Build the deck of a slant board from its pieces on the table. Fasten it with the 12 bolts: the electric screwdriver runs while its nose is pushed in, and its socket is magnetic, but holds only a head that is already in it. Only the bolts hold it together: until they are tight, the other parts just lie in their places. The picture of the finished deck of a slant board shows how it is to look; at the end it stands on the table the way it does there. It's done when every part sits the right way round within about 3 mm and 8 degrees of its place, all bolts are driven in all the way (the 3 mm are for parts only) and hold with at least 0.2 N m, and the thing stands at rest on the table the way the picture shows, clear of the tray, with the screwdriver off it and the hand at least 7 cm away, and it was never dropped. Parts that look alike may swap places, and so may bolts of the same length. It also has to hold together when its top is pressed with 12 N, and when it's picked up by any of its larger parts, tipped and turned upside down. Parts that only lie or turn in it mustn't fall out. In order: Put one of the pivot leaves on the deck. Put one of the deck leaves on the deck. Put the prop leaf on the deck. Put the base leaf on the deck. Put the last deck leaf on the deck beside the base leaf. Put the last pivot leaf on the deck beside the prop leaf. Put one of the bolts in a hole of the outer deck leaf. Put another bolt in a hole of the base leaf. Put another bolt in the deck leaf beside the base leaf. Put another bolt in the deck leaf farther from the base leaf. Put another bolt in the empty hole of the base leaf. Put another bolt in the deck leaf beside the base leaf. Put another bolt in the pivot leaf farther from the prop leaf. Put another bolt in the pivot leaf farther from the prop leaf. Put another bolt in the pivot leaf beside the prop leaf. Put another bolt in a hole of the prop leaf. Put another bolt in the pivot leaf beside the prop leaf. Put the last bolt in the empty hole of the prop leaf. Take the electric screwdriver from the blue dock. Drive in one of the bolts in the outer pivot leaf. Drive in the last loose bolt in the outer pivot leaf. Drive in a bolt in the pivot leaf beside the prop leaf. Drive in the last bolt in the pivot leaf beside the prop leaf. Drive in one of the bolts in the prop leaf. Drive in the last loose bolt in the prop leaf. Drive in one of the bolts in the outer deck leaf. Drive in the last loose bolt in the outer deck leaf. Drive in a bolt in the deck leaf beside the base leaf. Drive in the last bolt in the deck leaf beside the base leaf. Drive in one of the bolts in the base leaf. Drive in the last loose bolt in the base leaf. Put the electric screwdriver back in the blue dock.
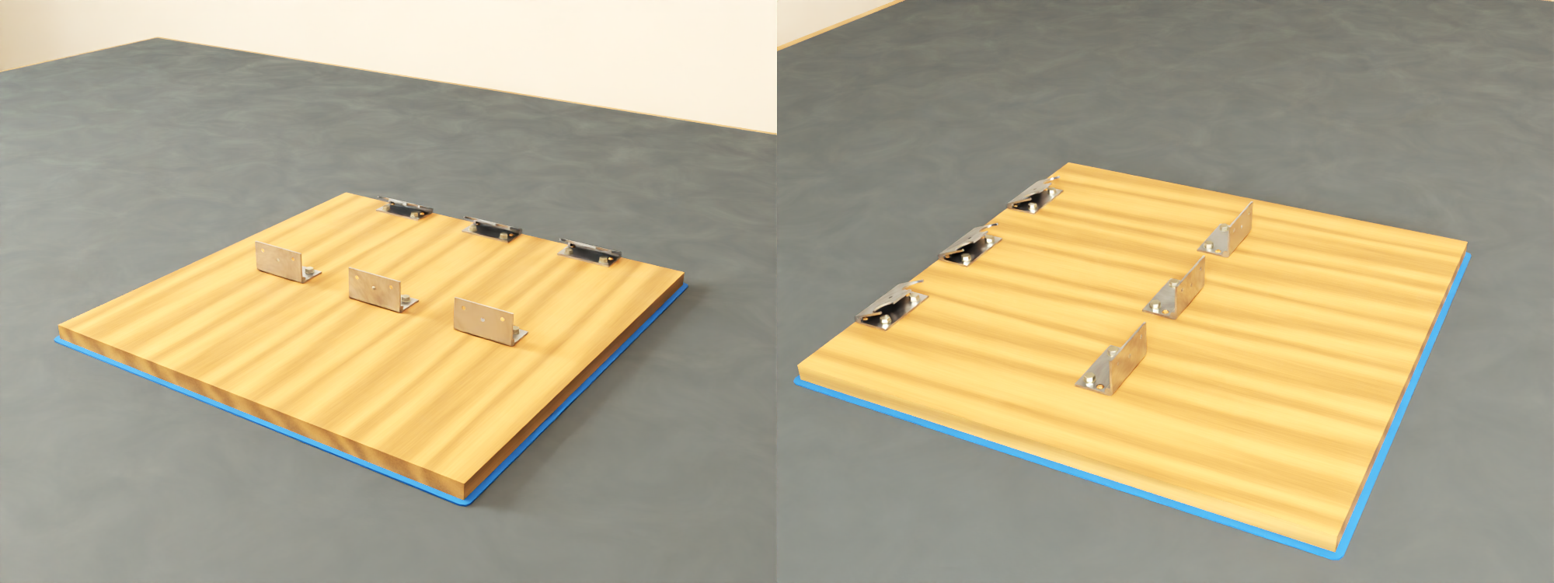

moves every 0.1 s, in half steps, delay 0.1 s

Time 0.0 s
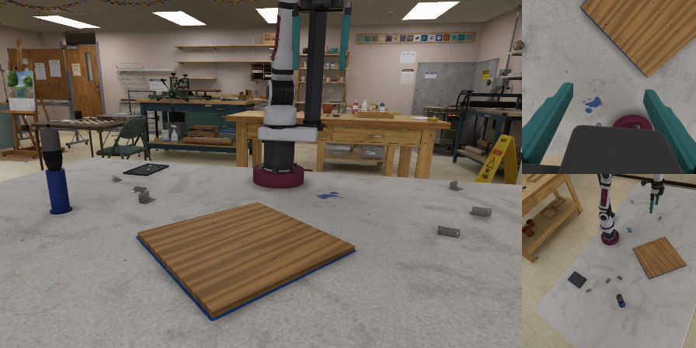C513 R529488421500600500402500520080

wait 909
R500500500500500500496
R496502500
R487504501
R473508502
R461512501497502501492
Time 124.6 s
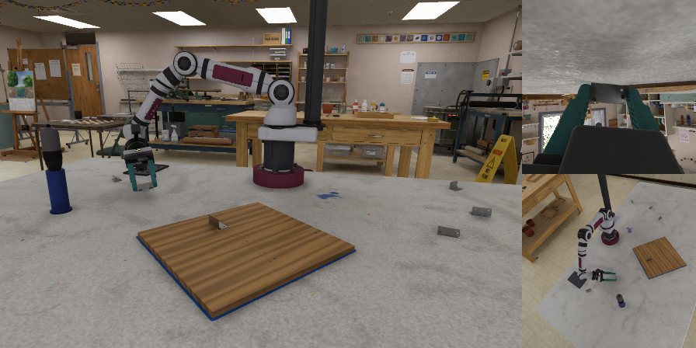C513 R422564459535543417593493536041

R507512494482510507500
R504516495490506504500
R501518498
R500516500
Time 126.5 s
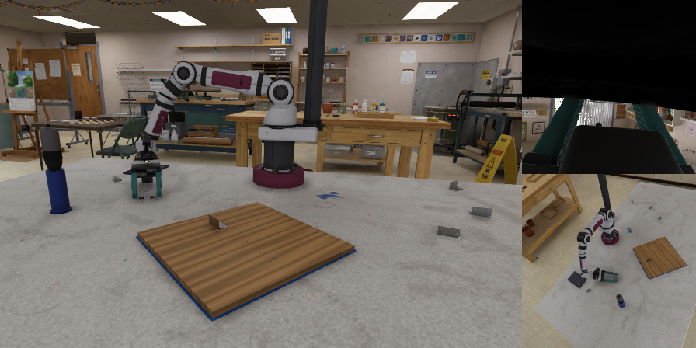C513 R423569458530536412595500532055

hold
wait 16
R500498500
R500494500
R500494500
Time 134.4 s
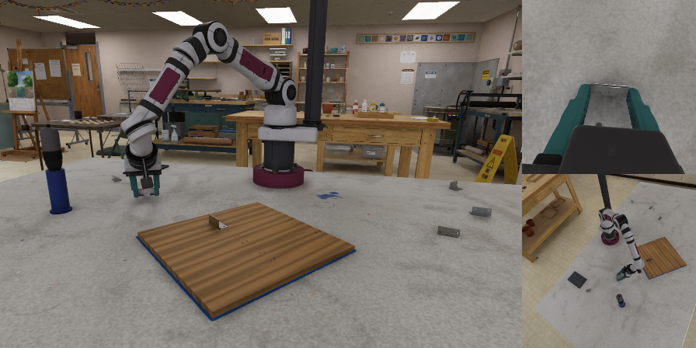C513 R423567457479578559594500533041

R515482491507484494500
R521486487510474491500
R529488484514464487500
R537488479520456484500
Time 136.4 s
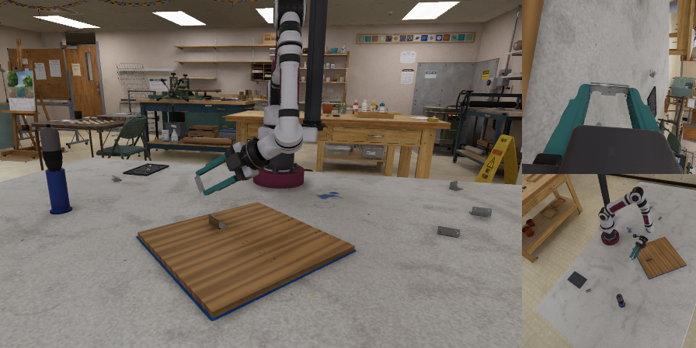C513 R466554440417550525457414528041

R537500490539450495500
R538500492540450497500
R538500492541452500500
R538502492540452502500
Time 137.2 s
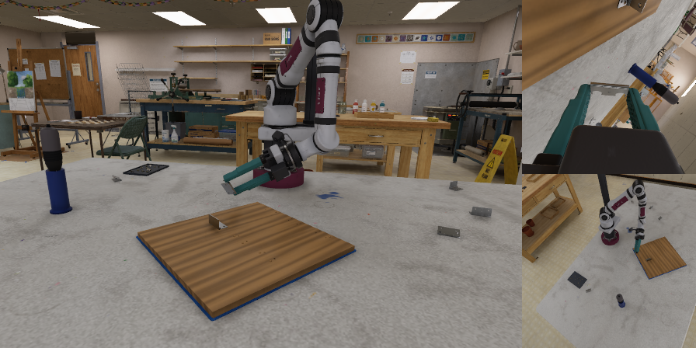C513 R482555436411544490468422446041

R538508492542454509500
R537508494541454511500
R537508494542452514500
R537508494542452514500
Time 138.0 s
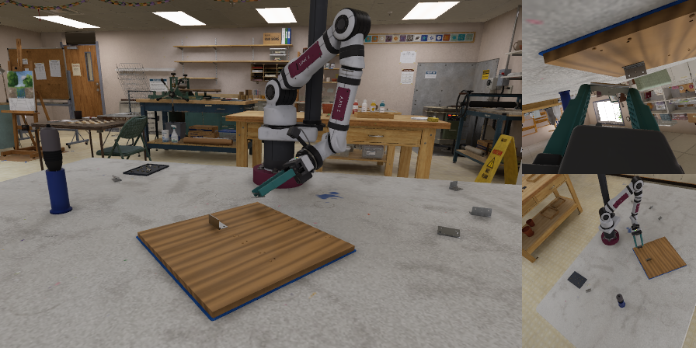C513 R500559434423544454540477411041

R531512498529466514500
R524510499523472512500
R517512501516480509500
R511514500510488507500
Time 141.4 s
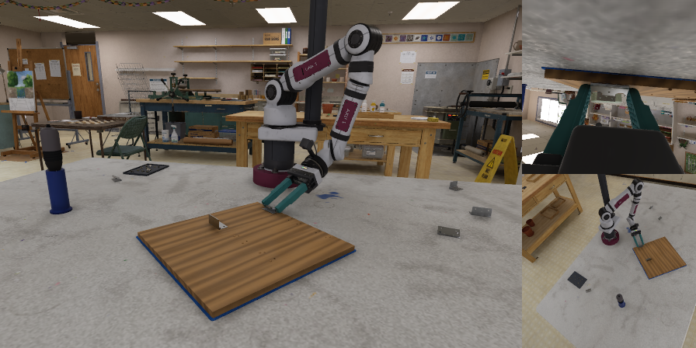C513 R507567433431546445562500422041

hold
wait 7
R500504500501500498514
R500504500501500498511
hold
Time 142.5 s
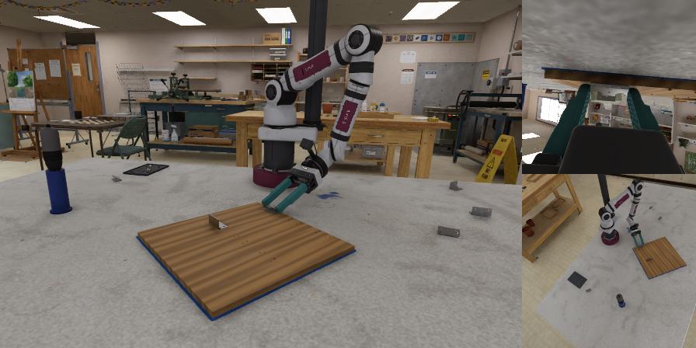C513 R507567433431546445562499422055

hold
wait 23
R500500500
R504496502
R505488504
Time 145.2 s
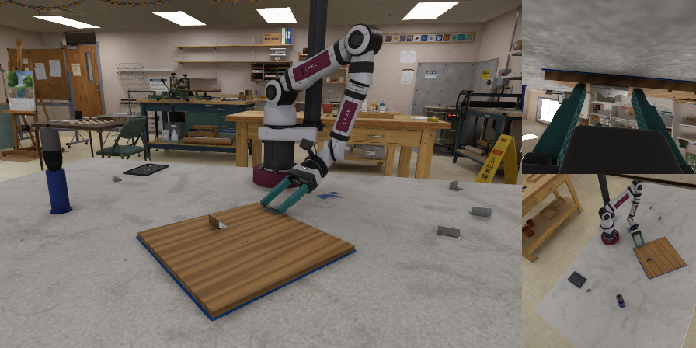C513 R507567433431547445562499422052

R508482506
R511480505501500498496
R518480499498502495500
R525480491496504490500
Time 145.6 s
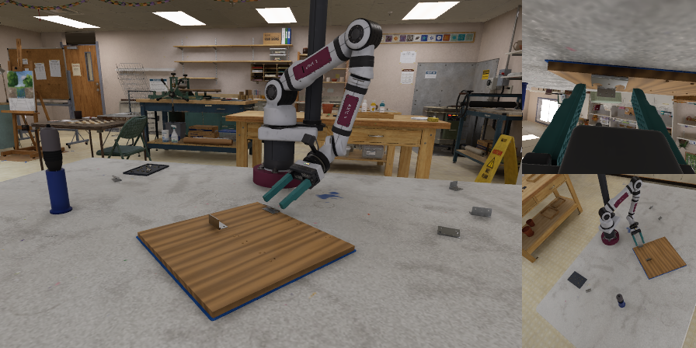C513 R509563434431548445562499422048

R538478481493508482500
R551476476491512475496
R566472472490514467500
R581472469490516461496
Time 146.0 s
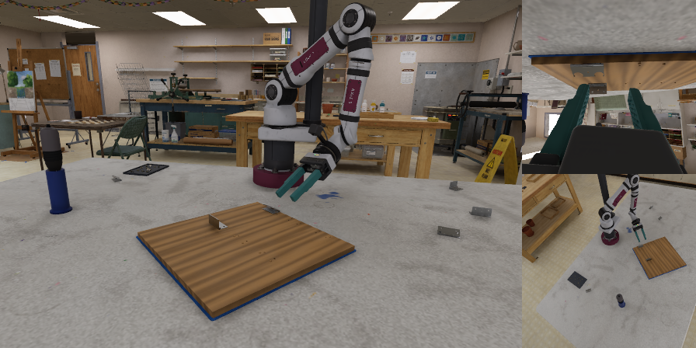C513 R519558430436555447555485418044

R590474471494516458500
R598478474495516456496
R603484478497516455500
R604488481501516457496
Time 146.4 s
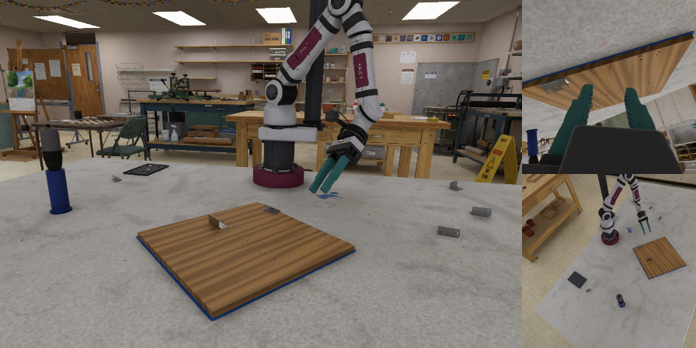C513 R539553424449571451536466413036

R607492484503516458500
R609494490505516458496
R609500494506514461500
R609504499509514463496
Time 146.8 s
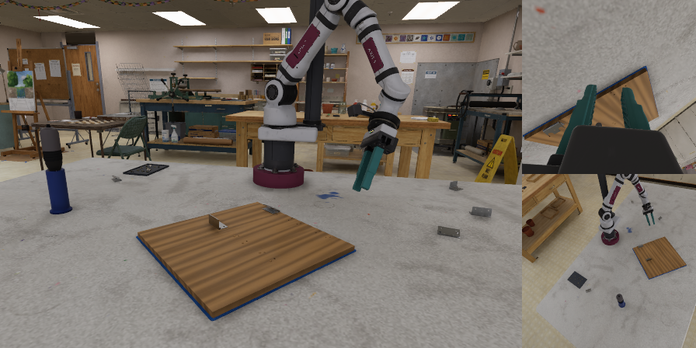C513 R563551421468585458513460409028

R608508502510514465500
R608510507510512465496
R608512511512512466500
R607514515513512469496
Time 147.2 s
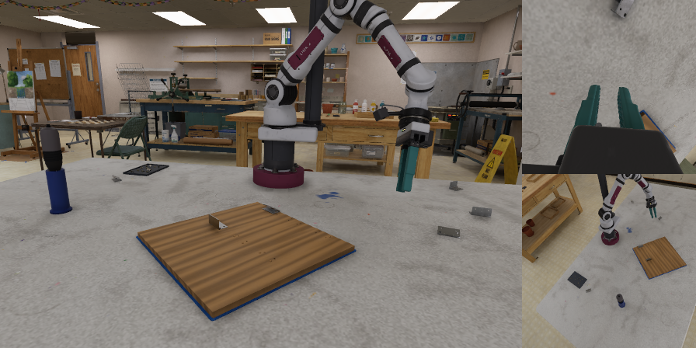C513 R587552422486593467494466406020

R607516519515512469500
R605520525515512469496
R602522530516510472500
R602522537515510474500
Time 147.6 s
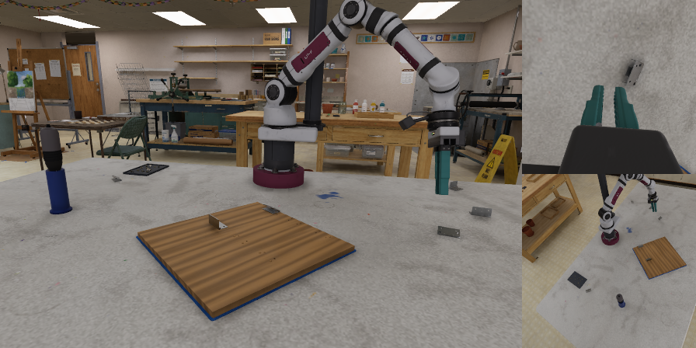C513 R610555427504597477478479405012

R593522537515510476500
R583522535516508478500
R569518532514506482500
R554516527510506487500
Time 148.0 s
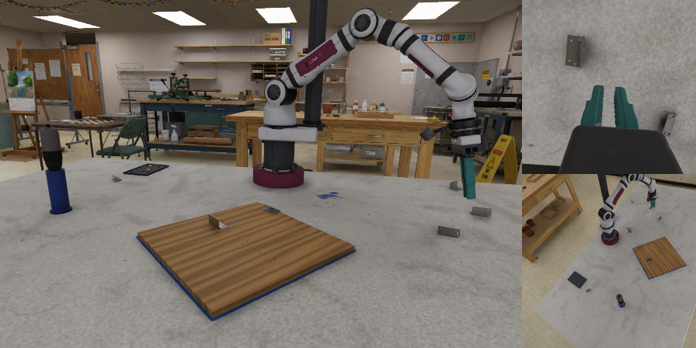C513 R630559434518597487469493405012

R537518520508504491500
R523522512505502493500
R512522507
R505520504
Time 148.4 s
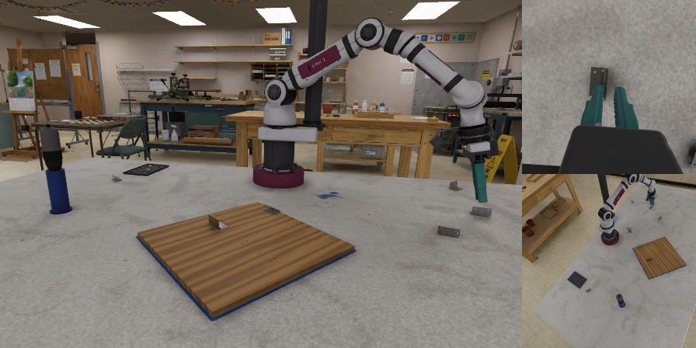C513 R637563437524597491467499406012

R502516501
R500512500
hold
hold
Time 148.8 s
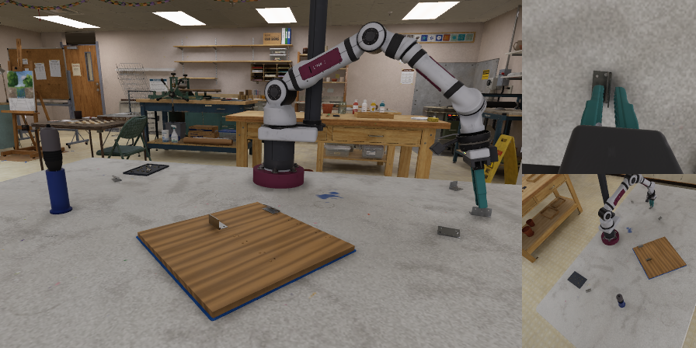C513 R638566438524597491467499406012

hold
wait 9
R501504498
R501508498
R501514498
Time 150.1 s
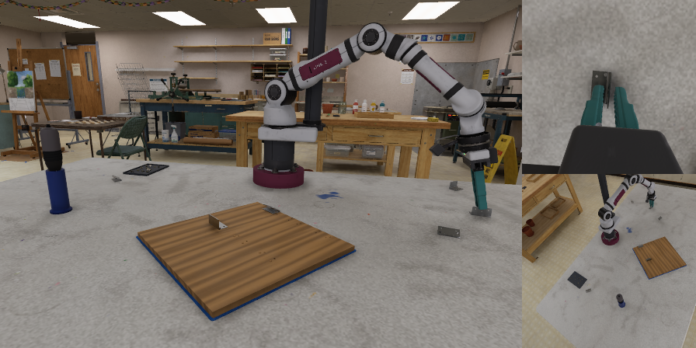C513 R638567438524597491467499406012

R503516499
R503512499
R500506500500500500497
R500502500
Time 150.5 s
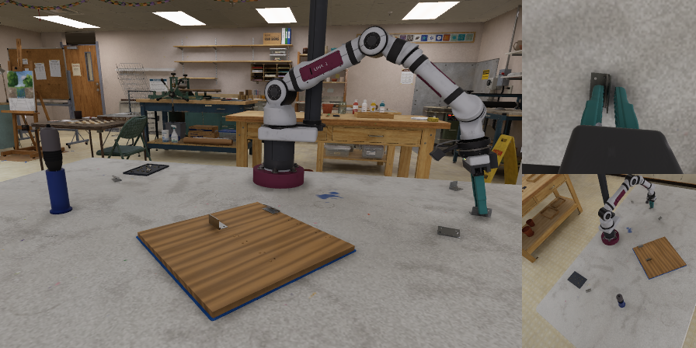C513 R638569437524597491467499406011

hold
R500500500501502498497
hold
R500500500500500500500
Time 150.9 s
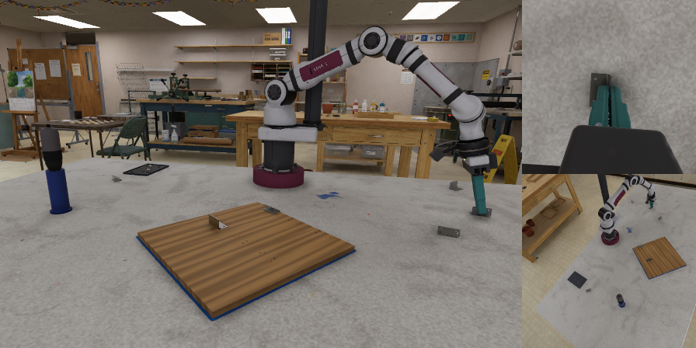C513 R638569437525596491466500406001

hold
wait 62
R500498500
R500490500
R498482499
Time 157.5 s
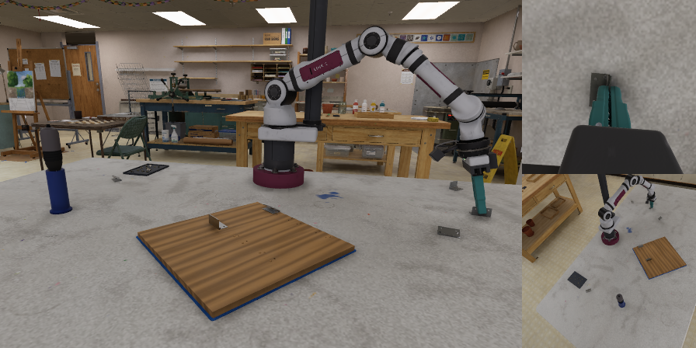C513 R638569437525597491466500406001

R495478496
R489476489
R481478479502502501500
R466482468502506501500
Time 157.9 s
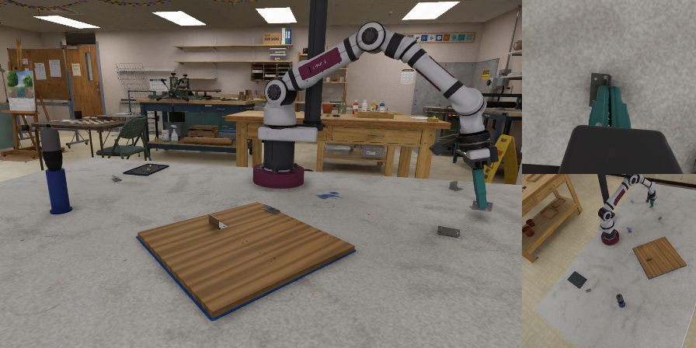C513 R637565436525596491466500406001

R453482456500508500500
R442482447499508502500
R430480440499508502500
R420480438500510500500
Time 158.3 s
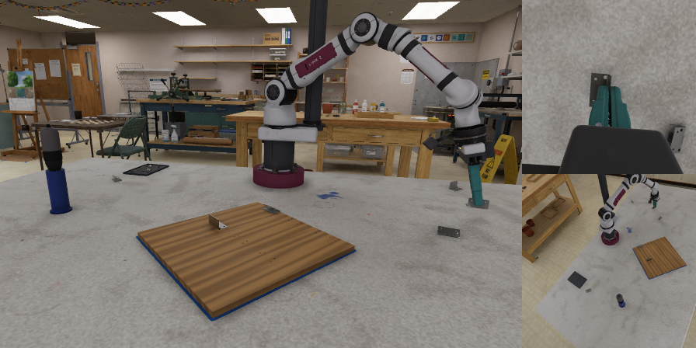C513 R625560426524597490461500408001

R417480441499510502500
R414482442499510502500
R411484443499512502500
R408484446501512503500
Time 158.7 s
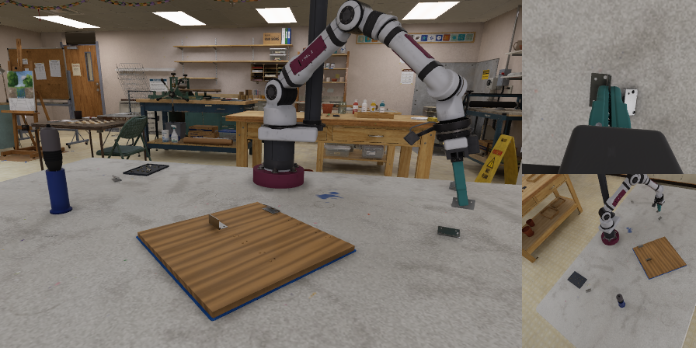C513 R607556412524596488454500411001

R407484448501512503500
R406488449499512502500
R406492451499510502500
R405494453499510502500
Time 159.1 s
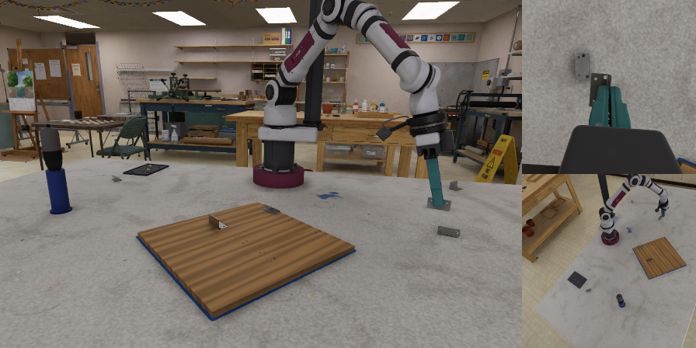C513 R586553401523596486446501416001

R404496455499512502500
R403498457501512503500
R401502458501512503500
R400506460499512502500
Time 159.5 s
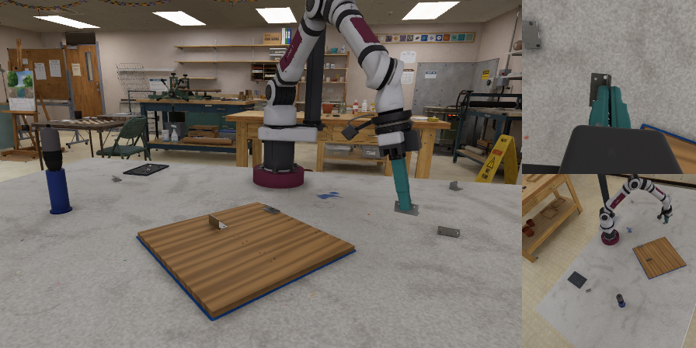C513 R565552392521597485440501420001

R398508463499512502500
R399508466499512502500
R399512468499512502500
R398514470499512502500
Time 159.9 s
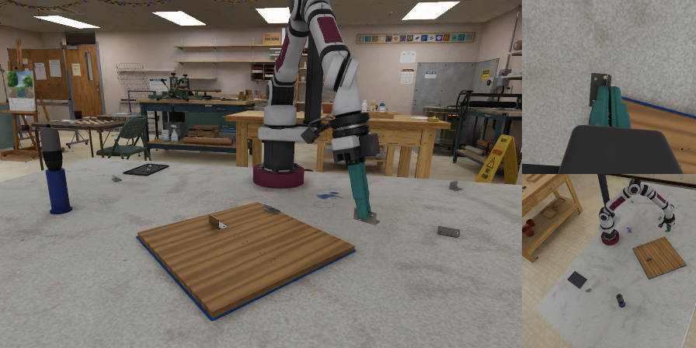C513 R543553384520596483433501426001

R396516473499512502500
R397518476498512504500
R400522479498512504500
R409522483499510502500
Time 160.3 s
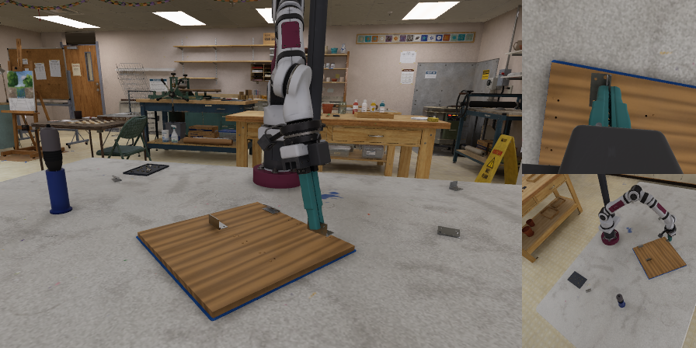C513 R521557379518597481427501432001

R423520487499508502500
R439518491501508503500
R454516496
R470516498499504502500
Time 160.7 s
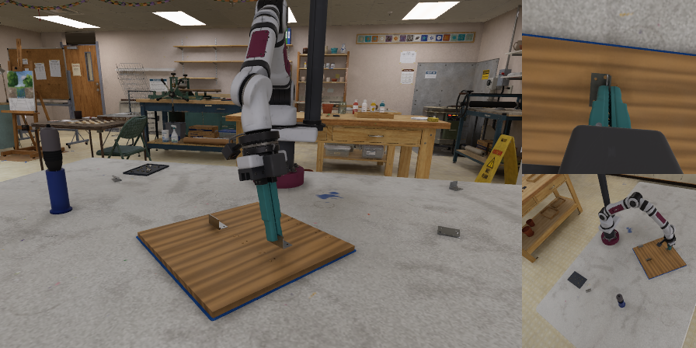C513 R505561377517597481423501436001

R487516499
R496514500
R498512499
R500508500
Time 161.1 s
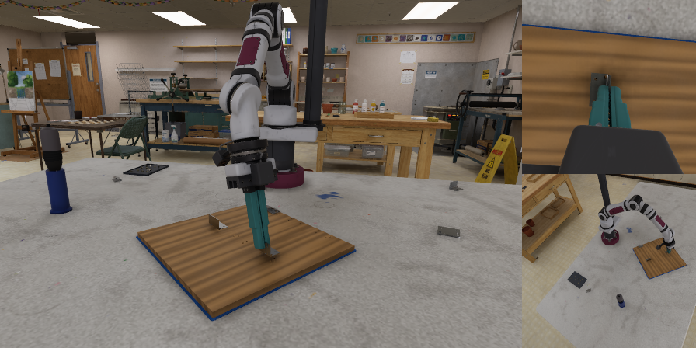C513 R503564377516597480422500437001

hold
R500500500
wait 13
R500502500
R500504500
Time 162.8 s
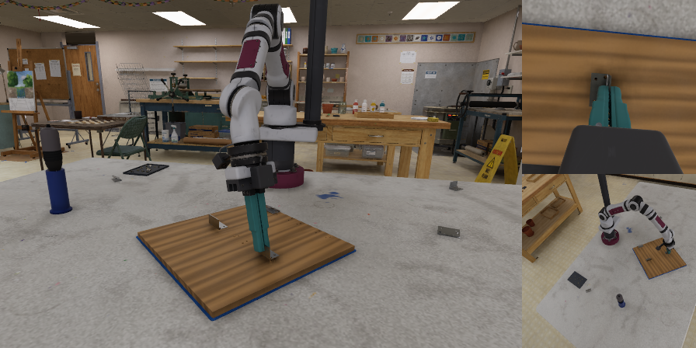C513 R503565376516597480422500437001

R500504500
R500504500
R500504500
R500504500
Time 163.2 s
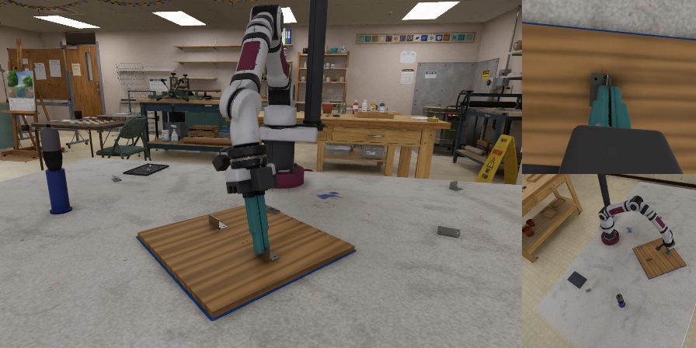C513 R503566376516597480422500437001

R500504500
hold
R500502500
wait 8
R500502500500500500511
hold
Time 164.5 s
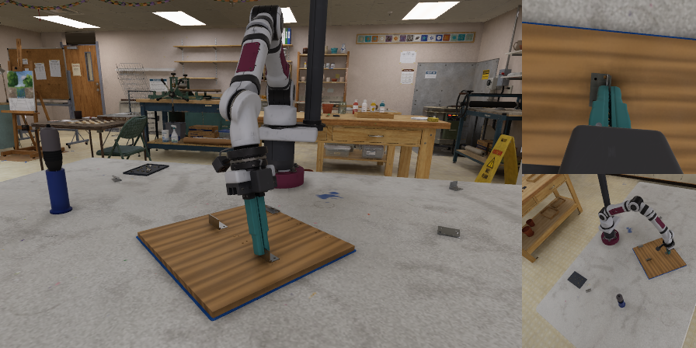C513 R503567376516597480422500437001

hold
hold
hold
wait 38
R500494500
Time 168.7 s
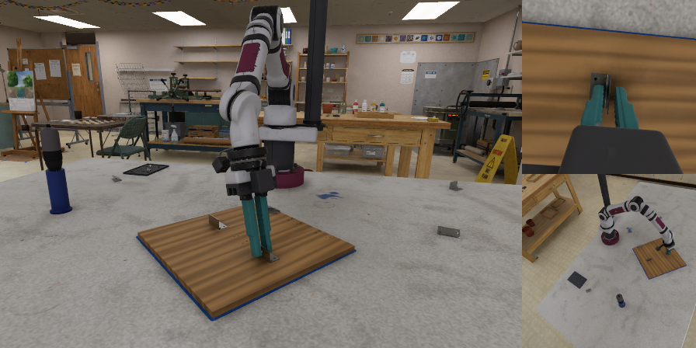C513 R503567376516597480422500437012

R499486502
R499476502
R499468502500498500504
R507470503500494500500
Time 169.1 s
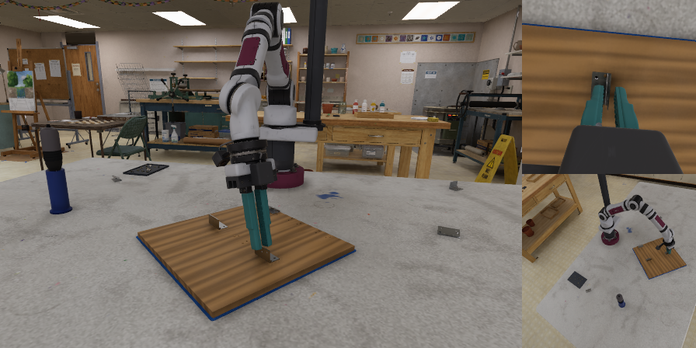C513 R502562377516597480422500437012

R520476504500490500506
R535480504500482500500
R550482504500472500507
R569482507503464499500
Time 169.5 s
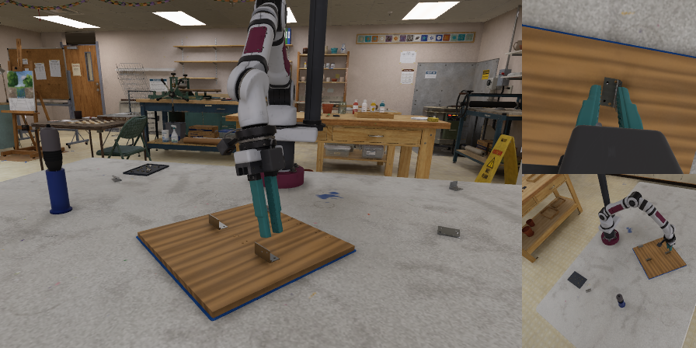C513 R510557378518597482432500427025

R582482511501456498508
R593482516501450498500
R598482520500446500509
R601484523500444500500
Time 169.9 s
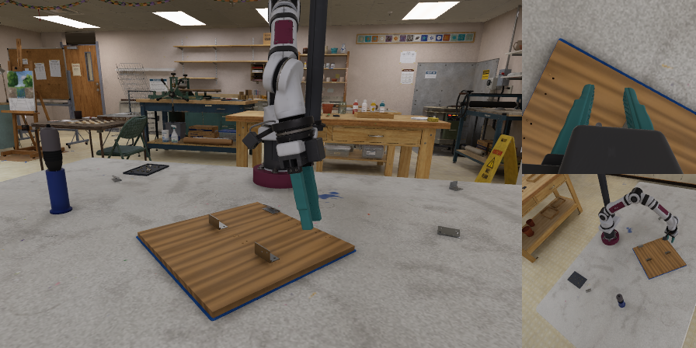C513 R527554380523597489458500409040

R603490524501442498506
R601496528502442496500
R600500531501442498504
R600504531501444498500
